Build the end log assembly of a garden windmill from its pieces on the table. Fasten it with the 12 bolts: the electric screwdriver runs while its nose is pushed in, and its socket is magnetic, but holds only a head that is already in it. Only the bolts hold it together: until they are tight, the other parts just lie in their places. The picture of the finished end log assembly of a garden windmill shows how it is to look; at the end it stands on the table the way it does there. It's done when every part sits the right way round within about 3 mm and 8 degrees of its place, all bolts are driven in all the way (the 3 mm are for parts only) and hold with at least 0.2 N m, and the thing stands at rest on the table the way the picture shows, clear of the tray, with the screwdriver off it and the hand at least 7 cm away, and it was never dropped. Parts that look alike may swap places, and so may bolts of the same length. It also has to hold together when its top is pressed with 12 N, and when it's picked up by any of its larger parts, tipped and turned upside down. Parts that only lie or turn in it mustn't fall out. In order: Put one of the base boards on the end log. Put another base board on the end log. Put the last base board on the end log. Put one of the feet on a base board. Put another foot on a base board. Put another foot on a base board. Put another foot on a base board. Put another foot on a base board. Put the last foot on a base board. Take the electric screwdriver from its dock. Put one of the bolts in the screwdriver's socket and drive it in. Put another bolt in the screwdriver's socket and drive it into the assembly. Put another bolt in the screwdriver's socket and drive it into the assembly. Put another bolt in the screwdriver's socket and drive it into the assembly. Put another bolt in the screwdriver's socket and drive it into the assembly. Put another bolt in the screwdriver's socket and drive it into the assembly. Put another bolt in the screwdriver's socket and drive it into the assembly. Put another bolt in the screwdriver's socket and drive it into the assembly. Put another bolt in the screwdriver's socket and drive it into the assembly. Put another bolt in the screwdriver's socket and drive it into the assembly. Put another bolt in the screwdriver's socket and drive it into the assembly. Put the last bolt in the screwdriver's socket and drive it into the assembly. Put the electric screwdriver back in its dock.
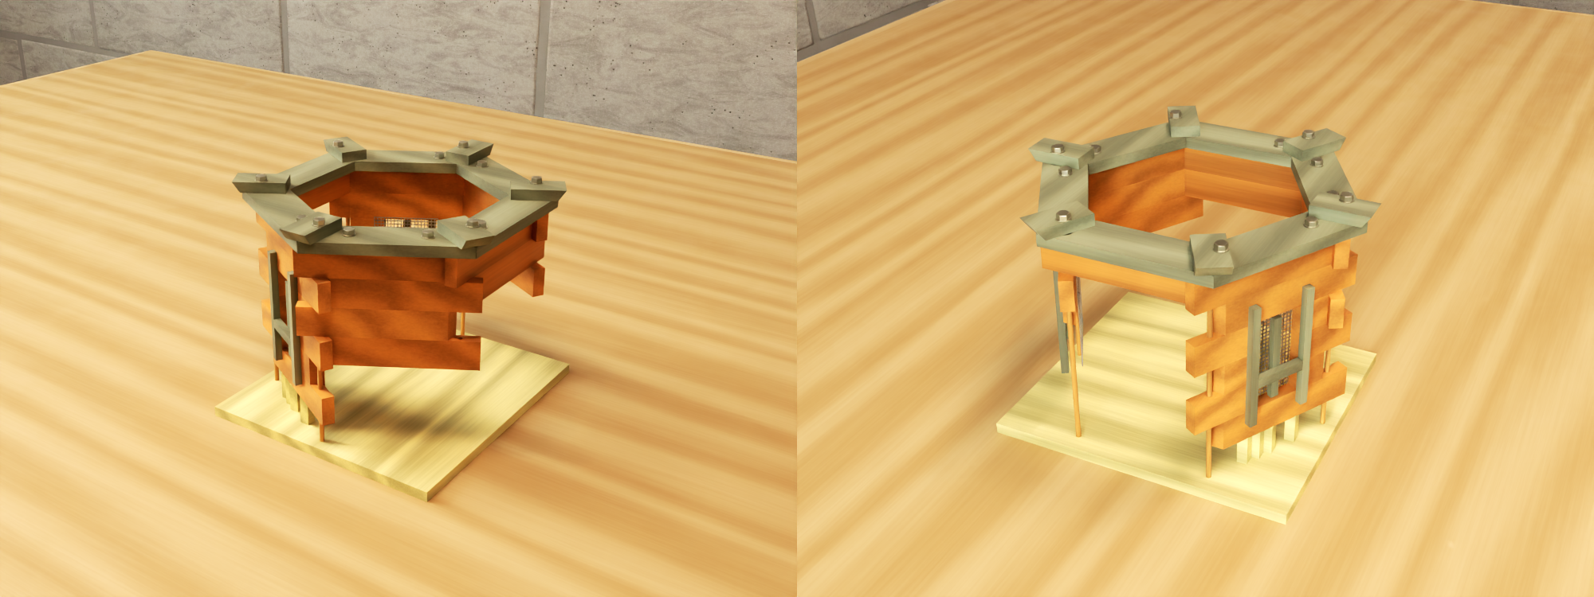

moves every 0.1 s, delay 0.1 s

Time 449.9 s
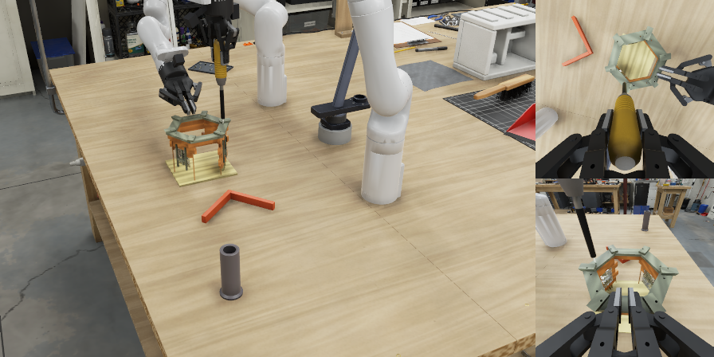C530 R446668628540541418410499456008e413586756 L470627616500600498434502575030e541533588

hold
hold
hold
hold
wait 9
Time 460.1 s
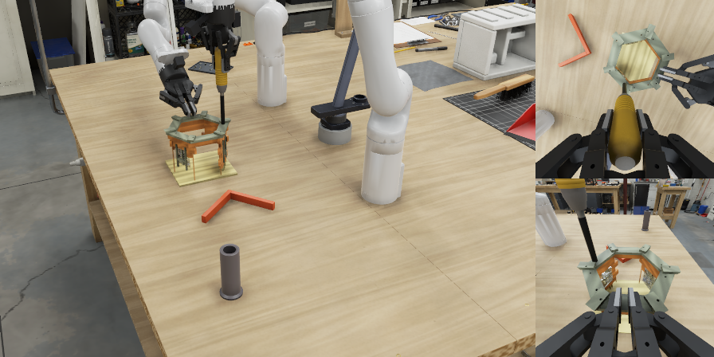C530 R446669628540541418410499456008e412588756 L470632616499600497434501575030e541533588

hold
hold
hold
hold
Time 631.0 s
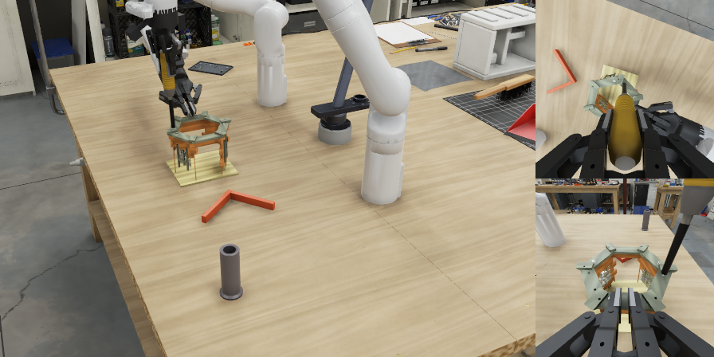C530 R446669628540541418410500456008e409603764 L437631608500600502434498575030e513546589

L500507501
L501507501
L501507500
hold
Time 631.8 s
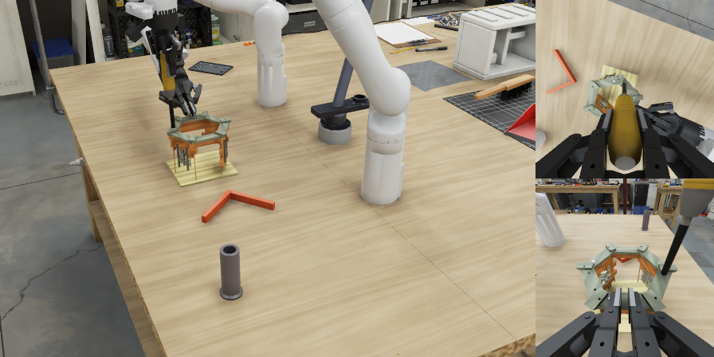C530 R446669628540541418410500456008e409603764 L437632608500600502434498575030e513546589

L500507500
hold
L500508499
hold
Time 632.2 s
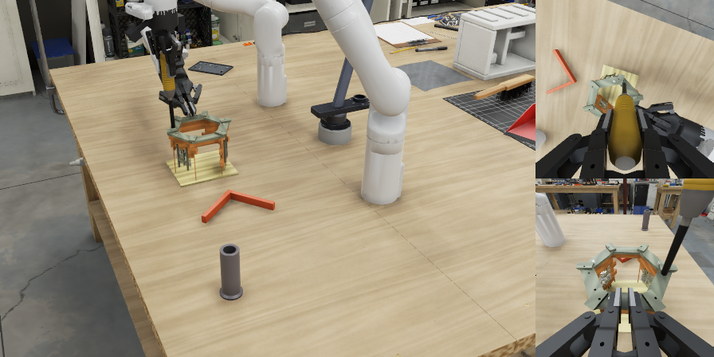C530 R446669628540541418410500456008e409603764 L437632608500600502434498575030e513546589

hold
hold
hold
L500507500
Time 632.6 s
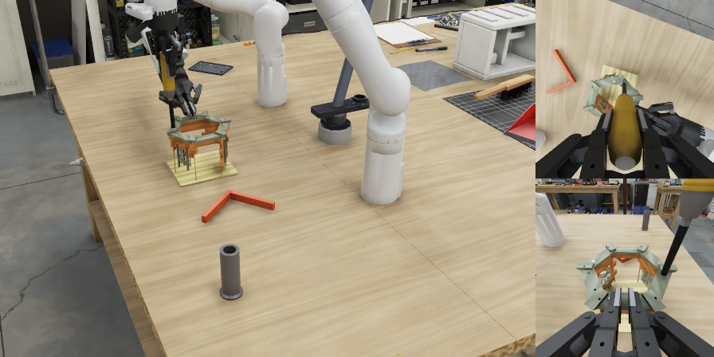C530 R446669628540541418410500456008e409603764 L437632608500600503434498575030e513546588

hold
L500508500
hold
hold
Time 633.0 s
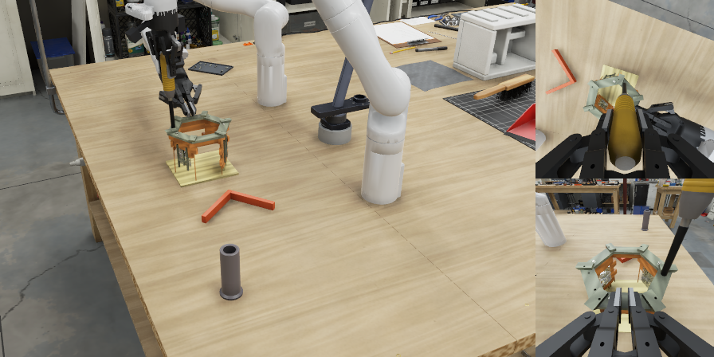C530 R446669628540541418410500456008e409603764 L437632608500600503434498575030e513546588

hold
hold
hold
hold
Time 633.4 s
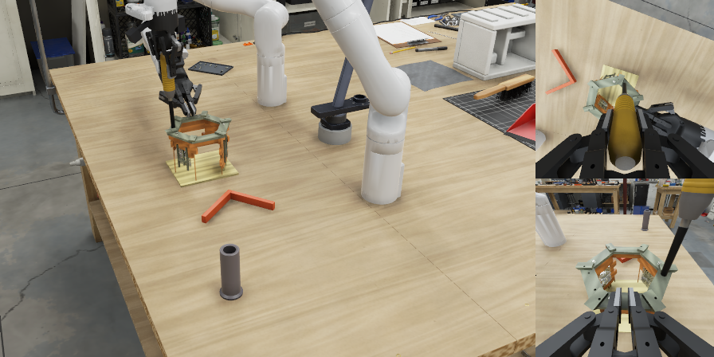C530 R446669628540541418410500456008e409603764 L437632608500600503434498575030e513546589

hold
hold
hold
hold
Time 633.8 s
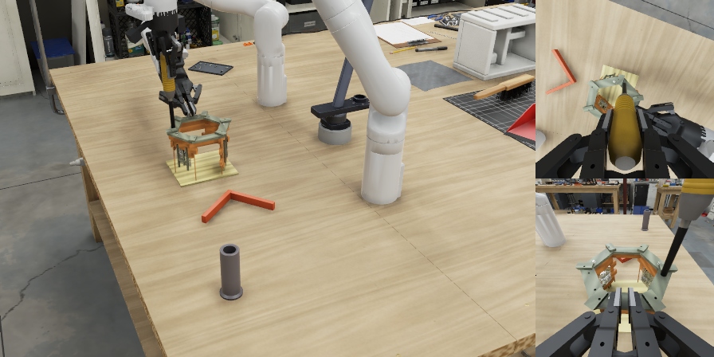C530 R446669628540541418410500456008e409603764 L437632608500600503434498575030e513546589

hold
hold
hold
hold
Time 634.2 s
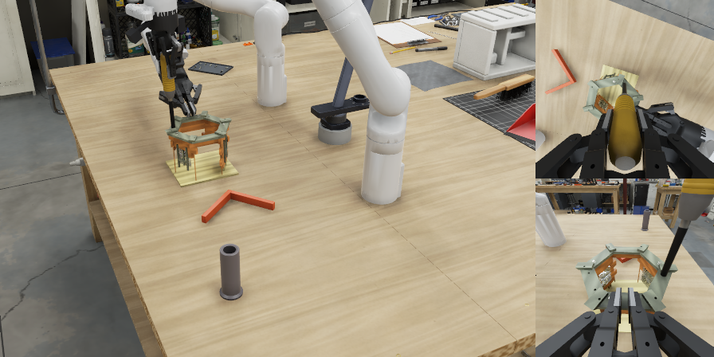C530 R446669628540541418410500456008e409603764 L437632608500600503434498575030e513546589

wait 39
L500505499
R500505500 L500501500
L500497500
L500495500
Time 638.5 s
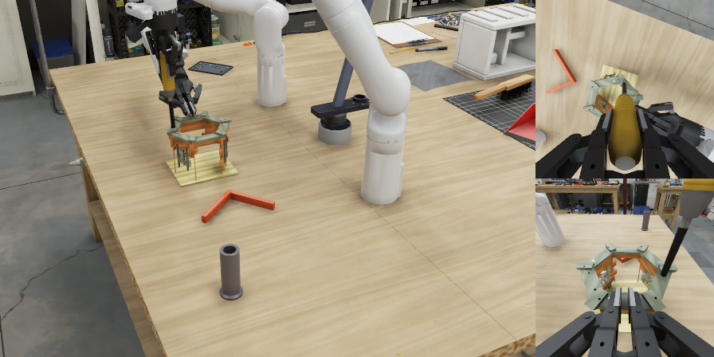C530 R446669628540541418410500456008e409603764 L437632608500600503434498575030e513546588

L500491500
L500486500
R500503499 L500480500
R500498499 L500477501499500500500
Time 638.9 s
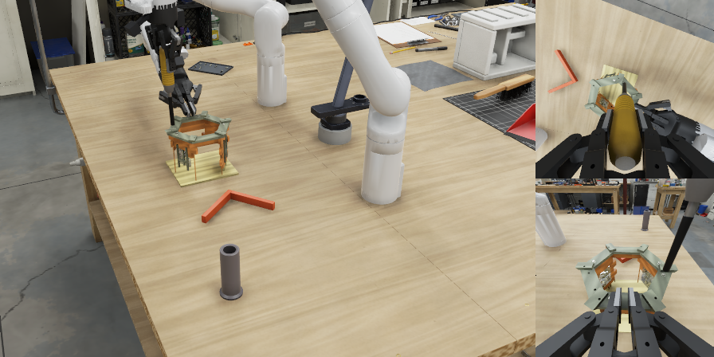C530 R446669628540541418410500456008e409603764 L437629608500600503434498575030e513546588

R499493501 L500474504
R497490506 L502474510499500501500
R493490514 L503482516499500500500
R489489524 L504490526
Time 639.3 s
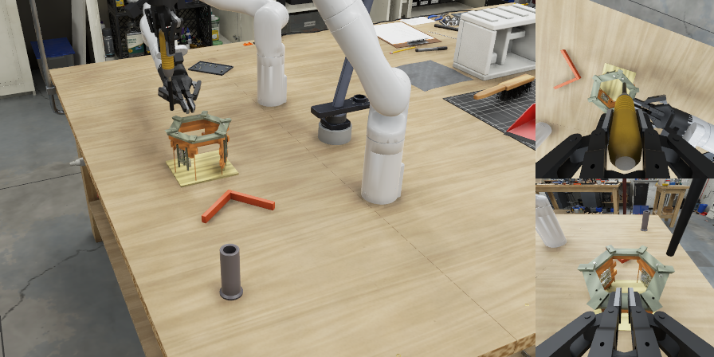C530 R445667630540542418410500456008e410600765 L437618611499600501434498575030e514546590

R488487532501501499500 L505496533
R494485537504503495500 L506498538
R503483539508505491500 L505497538
R509484540512509487500 L506498538
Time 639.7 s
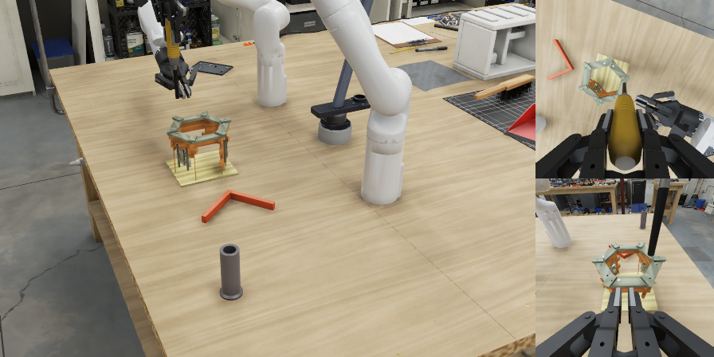C530 R442661643539543419409505459008e419593777 L440616625499600501434499575030e513548596

R513485540515512484500 L507498534
R514485540516513482500 L505497527
R513486540516514482500 L503498517
R513488539516515482500 L501500507500500500500
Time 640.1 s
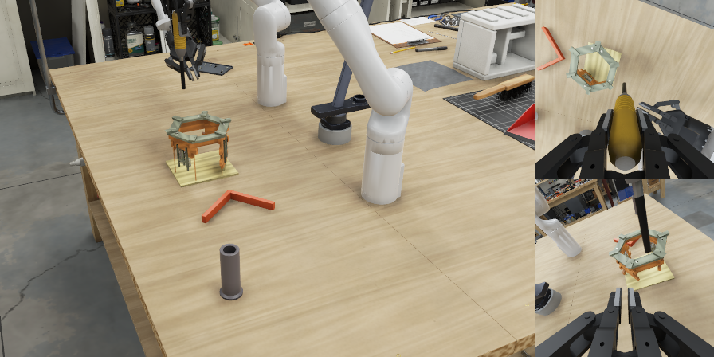C530 R447654661535552422408533480008e439572784 L442615638499600501434499575030e512550603

R514489539515516482500e558453492 L500499502
R515490540515516482500
R516490540515517482500
R515491540515517483500
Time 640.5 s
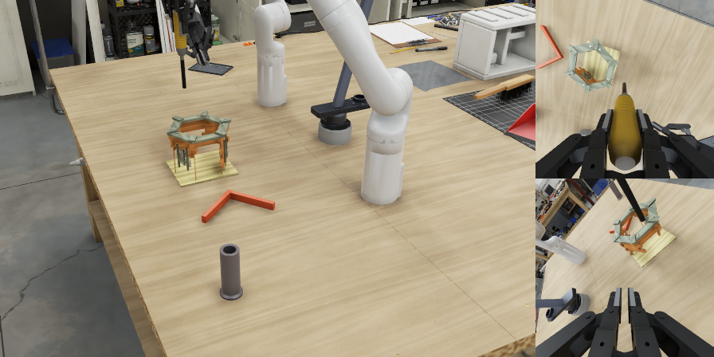C530 R452650676532559426417555508008e465552781 L442615639500600501434499575030e511551604

R512492541514517483500
R511492542514518484500
R511493543514519484500
R511494544513519484500
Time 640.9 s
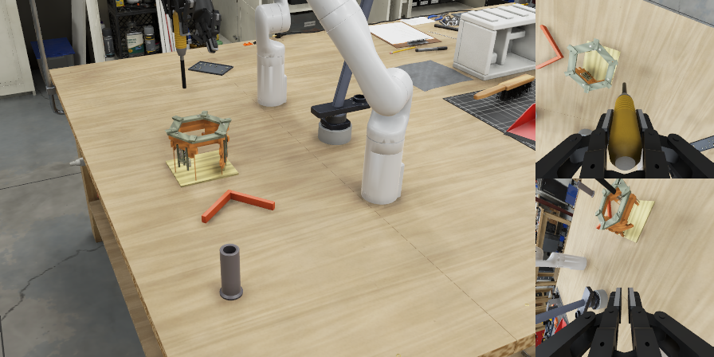C530 R459646695527568432442568545008e489538768 L442615639500600501434499575030e511551604

R510495545513520485500
R511497543513520485500
R511499542512520485500
R508501543512521485500
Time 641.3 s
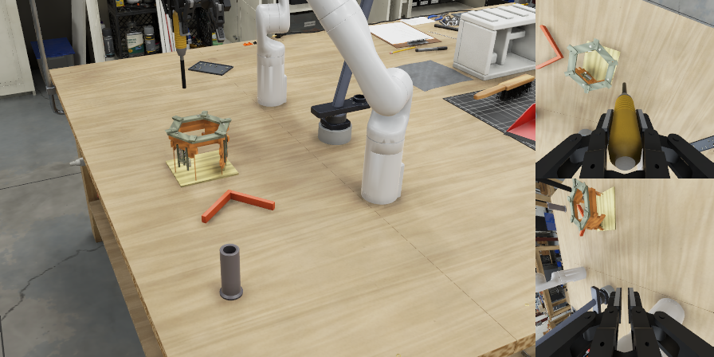C530 R464644714522575437474567570008e501531751 L442615639499600501434499575030e512551604

R506503545512522486500
R506504547512522487500
R504504548511522487500
R502505547511523488500e502502511
